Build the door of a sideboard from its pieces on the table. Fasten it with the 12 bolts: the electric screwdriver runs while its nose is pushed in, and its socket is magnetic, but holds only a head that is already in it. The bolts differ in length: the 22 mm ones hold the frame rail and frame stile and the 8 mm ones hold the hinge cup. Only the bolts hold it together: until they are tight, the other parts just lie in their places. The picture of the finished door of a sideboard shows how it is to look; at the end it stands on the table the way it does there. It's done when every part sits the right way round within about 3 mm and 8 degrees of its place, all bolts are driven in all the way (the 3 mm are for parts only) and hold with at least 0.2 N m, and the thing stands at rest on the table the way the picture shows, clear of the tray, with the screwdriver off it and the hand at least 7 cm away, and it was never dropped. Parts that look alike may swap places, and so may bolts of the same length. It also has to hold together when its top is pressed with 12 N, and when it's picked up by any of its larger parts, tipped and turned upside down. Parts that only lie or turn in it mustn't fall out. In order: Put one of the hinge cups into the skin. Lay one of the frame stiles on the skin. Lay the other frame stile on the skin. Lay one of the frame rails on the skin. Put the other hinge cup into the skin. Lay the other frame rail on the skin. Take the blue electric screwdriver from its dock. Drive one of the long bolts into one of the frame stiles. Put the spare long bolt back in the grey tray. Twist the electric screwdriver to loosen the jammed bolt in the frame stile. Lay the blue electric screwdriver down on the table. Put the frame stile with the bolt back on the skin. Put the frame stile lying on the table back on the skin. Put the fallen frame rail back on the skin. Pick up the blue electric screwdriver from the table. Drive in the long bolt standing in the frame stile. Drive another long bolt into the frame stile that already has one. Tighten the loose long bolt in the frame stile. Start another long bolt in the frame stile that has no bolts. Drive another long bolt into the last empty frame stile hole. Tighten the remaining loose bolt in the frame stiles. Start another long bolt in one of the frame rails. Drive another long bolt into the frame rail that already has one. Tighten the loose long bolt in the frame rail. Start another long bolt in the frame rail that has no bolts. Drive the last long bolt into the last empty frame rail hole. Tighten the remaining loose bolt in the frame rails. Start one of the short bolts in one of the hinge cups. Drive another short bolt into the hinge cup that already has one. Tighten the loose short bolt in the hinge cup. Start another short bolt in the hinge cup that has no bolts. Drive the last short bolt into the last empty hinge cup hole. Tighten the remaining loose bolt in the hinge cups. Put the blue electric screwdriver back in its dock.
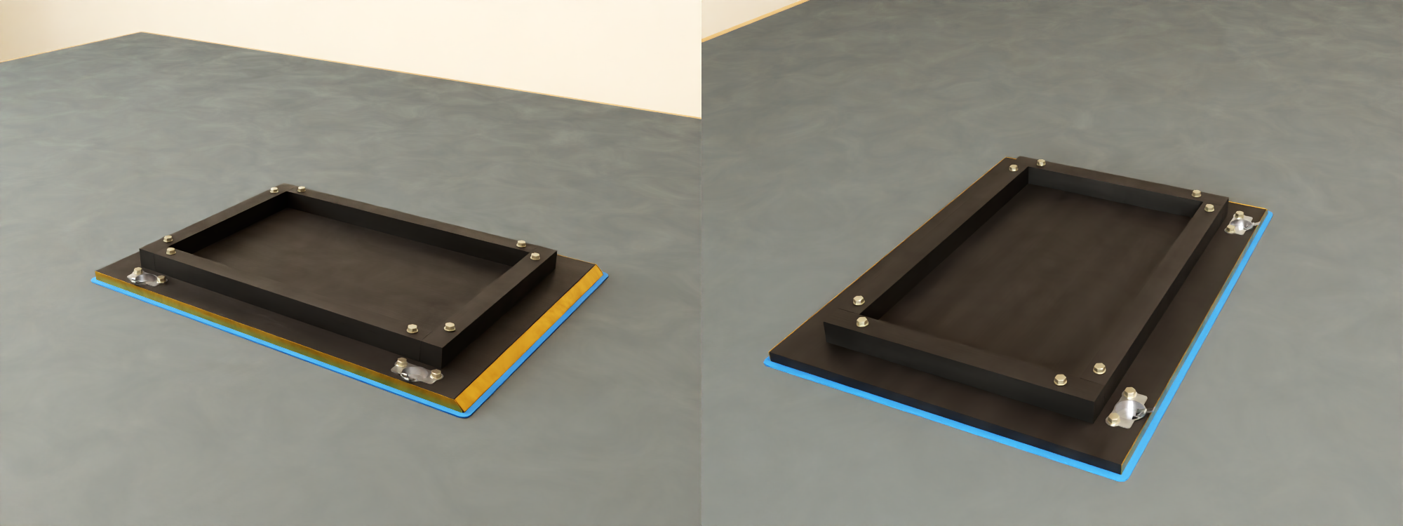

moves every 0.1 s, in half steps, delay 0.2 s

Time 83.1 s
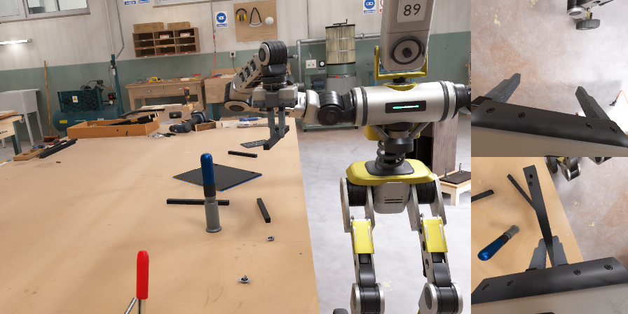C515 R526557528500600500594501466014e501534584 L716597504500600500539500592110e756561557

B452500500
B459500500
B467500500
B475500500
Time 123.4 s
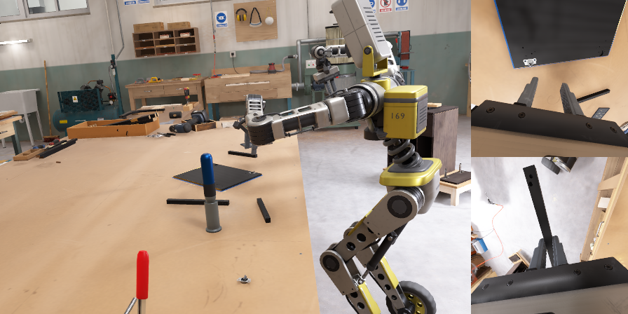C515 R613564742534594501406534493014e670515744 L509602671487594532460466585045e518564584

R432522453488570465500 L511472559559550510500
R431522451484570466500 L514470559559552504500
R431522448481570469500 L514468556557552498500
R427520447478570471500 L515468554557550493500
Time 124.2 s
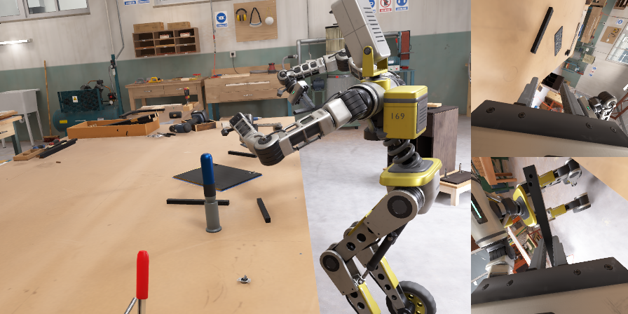C515 R585572722547565440460576551014e628522741 L514590694525542587510409541045e523579579

R412516457462572493500e521560527 L515472529537536481500
R412516457462572496500 L510482518524522488500
R412516460462572502500 L504492507513512494500
R409516459463572509500
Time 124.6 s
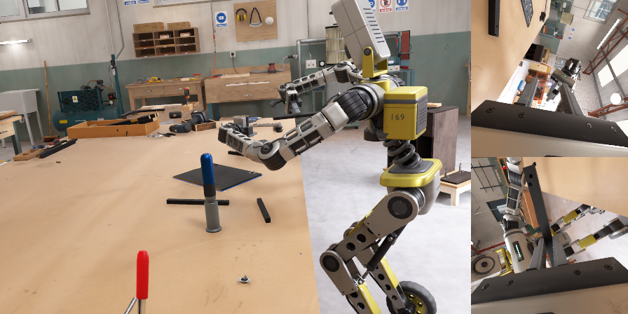C515 R565577710508538408497593538014e628536745 L518583702558504581502400503045e527589597

R415518466465570512500
R423514472469564513500
R440510480476552512500 L500500500
R463506487485536510500
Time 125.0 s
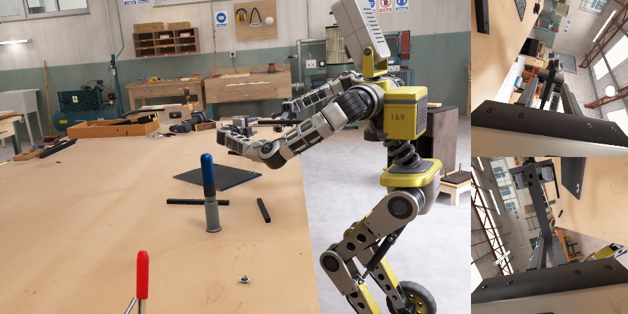C515 R546581701460511409505599510014e635547750 L518582703561500579500400499045e528589602

R481502493492520507500
R493498498
R498496501501502502500
hold
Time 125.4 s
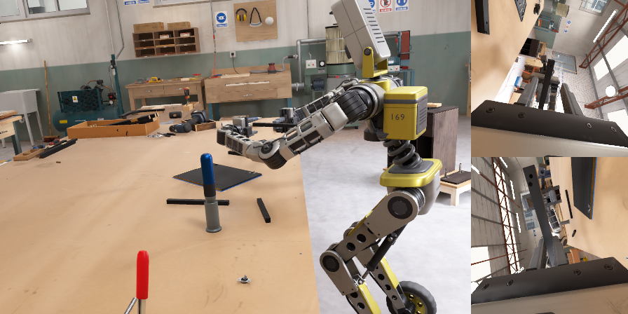C515 R539583699440500420501600499014e638557751 L518582703561500579500400500045e528589602

R502500499
hold
hold
hold
hold
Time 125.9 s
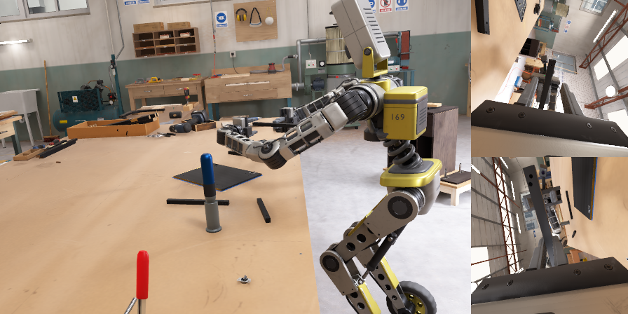C515 R539582699440500420500600500014e639557751 L518582703561500579500400500045e528589602

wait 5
L501500502
L505500503
L512500505
L522502510
L530502516
L533502519
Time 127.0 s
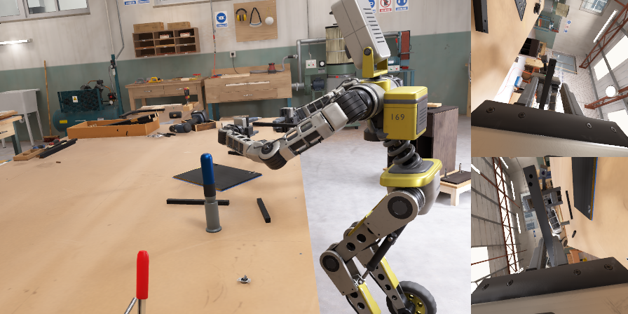C515 R539582699440500420500600500014e639557751 L520582703561500579500400500045e528590602

L530500519498498501500
L522500516
L513500512
L508502509
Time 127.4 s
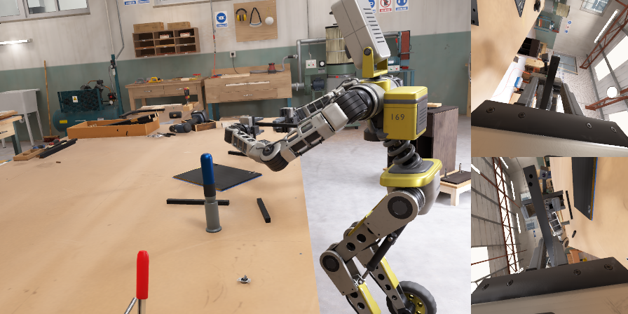C515 R539582699440500420500600500014e639557751 L526582707560501580501400500045e529592602

L504502507
hold
hold
L500500500500500500460
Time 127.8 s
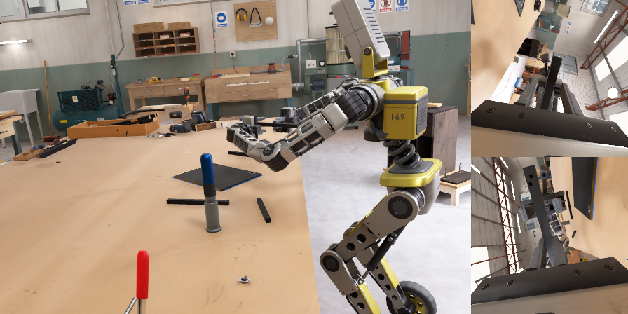C515 R539582699440500420500600500014e639557751 L528583709560501580501400500045e530592603

L500500500500500500460
L500500500500500500472
hold
hold
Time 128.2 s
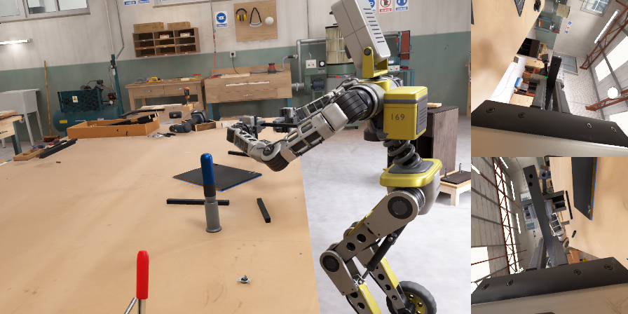C515 R539582699440500420500600500014e639557751 L528583709560501580501400500014e530592603

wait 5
R500498500500500500531
hold
hold
hold
hold
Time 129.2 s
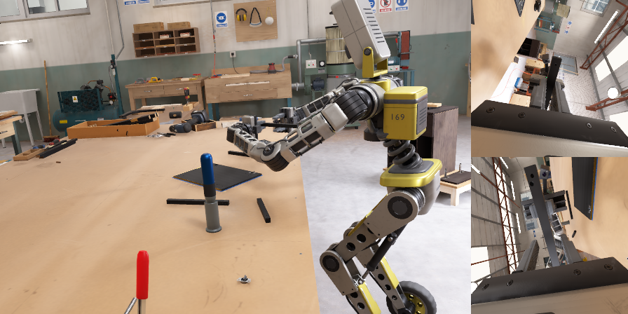C515 R539582699440500420500600500045e639556751 L528583709560501580501400500014e530592603

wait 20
R503500503
R509500511
R521502524501500502500
R537502540506500500500e533484508
R552506550516498500500 L502500499500502500500
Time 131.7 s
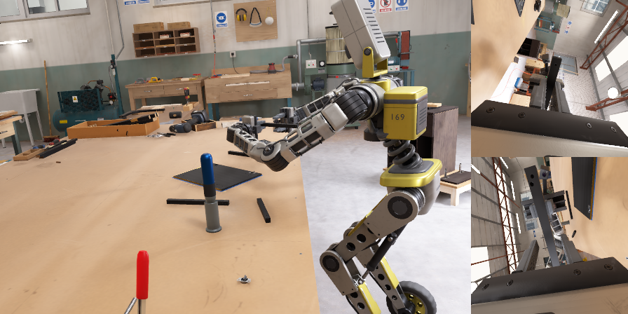C515 R539582699440500420500600500045e640556751 L528583709560501580501400500014e530592603

R567508556533496501500 L506502492497510503500
R579518558550494499500 L508506482492520507500
R588522556564490497500 L514506470489536512500
R594526554572486498500 L519514457484550519500
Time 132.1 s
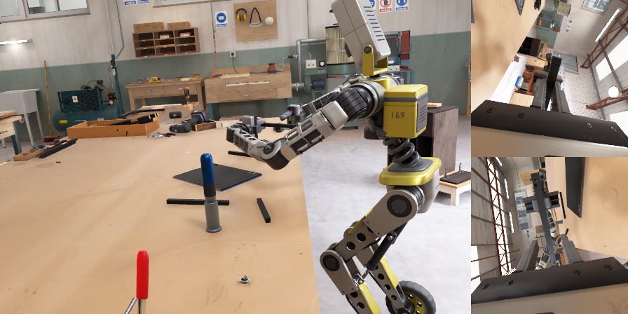C515 R548583708440507420500600508045e649551753 L528583709561501579501400500014e530590604

R597526557574480497500e577456489 L519518446483560523500
R599524557574476494500e575478488 L519520436484566527500
R599522560574470491500e569496488 L516522433486570530500
R588518556566470491500 L514516440489564530500
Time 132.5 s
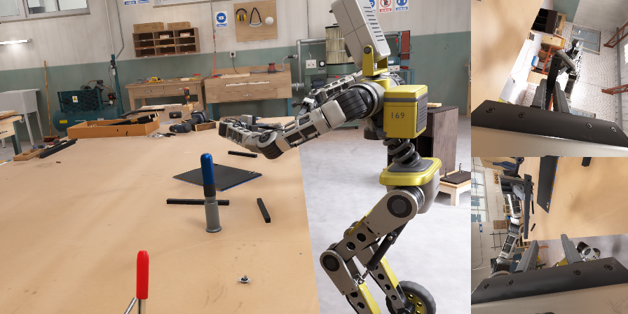C515 R569589721448548430497581558045e666540752 L531586700583517553515401508014e527581612

R565516542546478489500 L509516455493546522500e503450540
R542508527529484491500 L504510470497532515500e496446520
R534506521523486493500 L503508476499526511500e493444514
R533508519523486493500e512498495 L503508479499524511500e499444514
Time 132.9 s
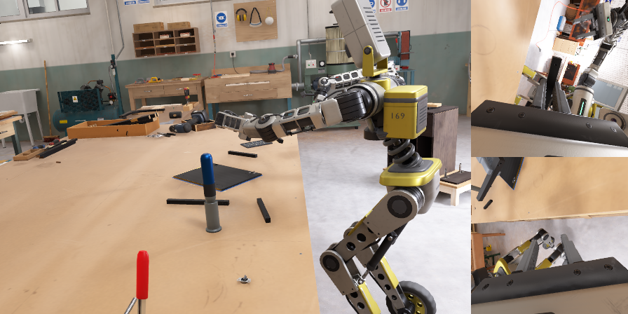C515 R586592732462577449488551585045e678539750 L534589689592536515535407505014e527569624

R533506519523486493500 L502508477499522511500e504442517
R533504519520484493500e511496498 L500508476499522511500e508442522
R534506521520484493500 L499510477502524511500e514444525
R537508521521486490500e513516497 L497510479502524511500e519448528
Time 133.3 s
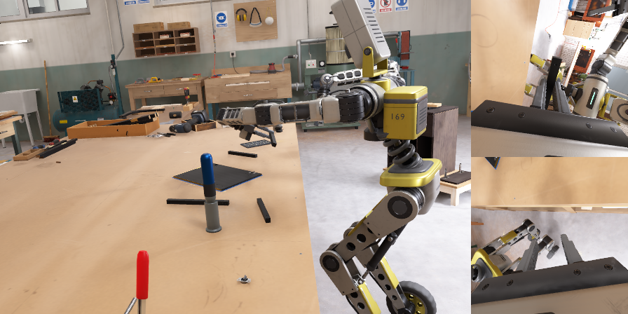C515 R594594737471588461480534592045e681539749 L535591683589544496544410497014e527557627

R534504521522486492500 L496508477502524511500e521452527
R535508522521486490500e513516494 L495510476501522513500e517464520
R535500522522484492500 L496504477502524511500
R550506528527478485500 L494516466504536517500
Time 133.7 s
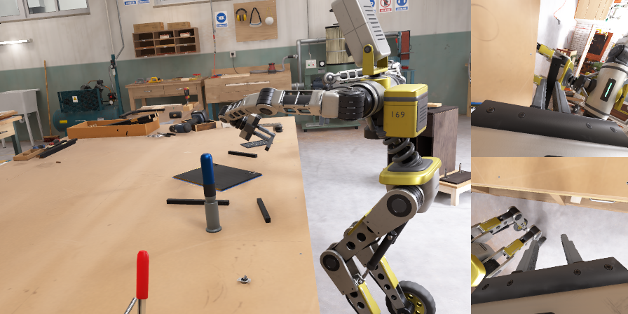C515 R602596741481594472472522593045e684540748 L534593679584551482550414487014e530546632

R564504540535470480500 L489518454510556523500e497468487
R560506535531472481500 L481526448515566527500e488470474
R541506523521482487500 L474528451521568527500
R520504511512490492500 L466528458524568524500
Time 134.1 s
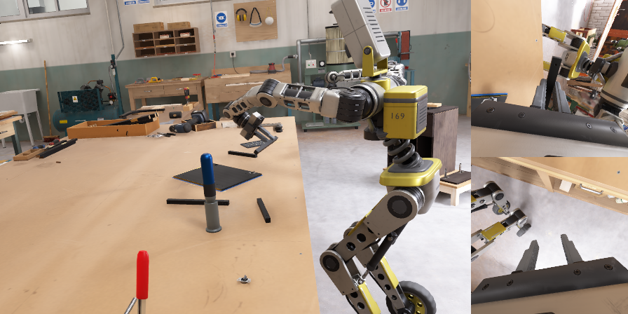C515 R612596748493599490458506590045e688542747 L533595671569562463554422469014e531539633

L462526462525568520500e489462462
L455528470527568516500e482478452
L452528478530568514500
L450526488532568509500e477496443
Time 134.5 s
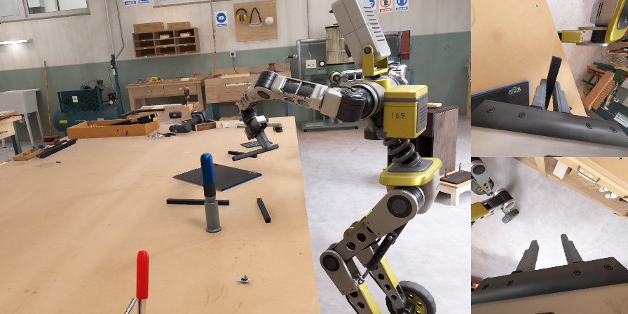C515 R618597751500600500450500586045e690543746 L528601663538578449544437436014e529531626

L446522496532566507500
R500500500 L446522505533566501500
L448520510533568498500
L451520513532568494500
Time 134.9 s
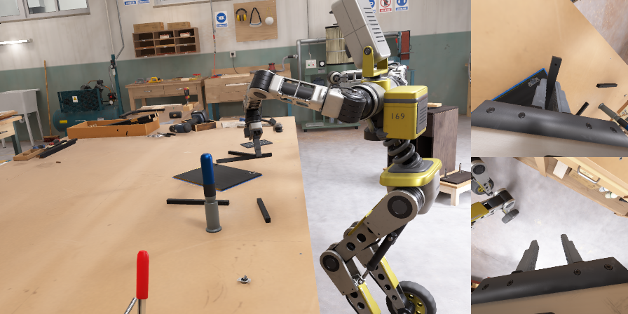C515 R618597751500600500450500586045e690543746 L516607659504592460504460408014e524530614

L451518516531568489500
L455516515528562486500
L462514514522556486500
L474508512516544488500
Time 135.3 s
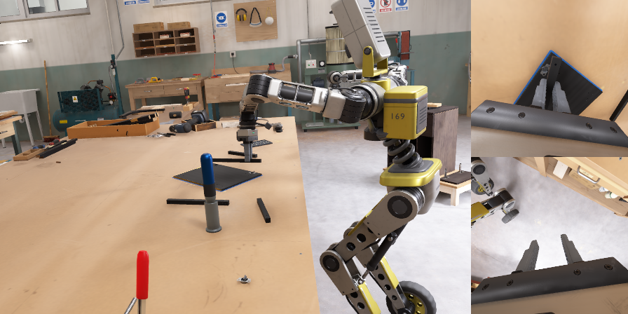C515 R618597751500600500450500586045e690543746 L505611661494599484456483412014e520533603

L484504509510528494500
L493502504505514496500
hold
L500500500
